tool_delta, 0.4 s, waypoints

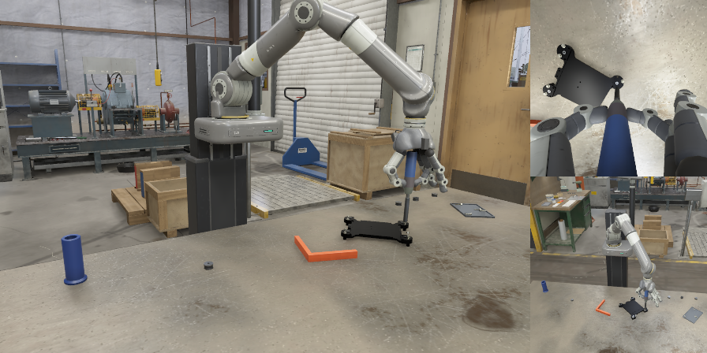R 436 283 1128, 1 100 0, 97 -1 22, 23, tips 0 -26 158, 30 103 173, 0 20 160, -30 95 176. Base. Camera 426, 0 22 98, 100 0 0

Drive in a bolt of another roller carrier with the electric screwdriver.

R498500499500500500486t500516493i500505497m500476486r500501499 B500500500
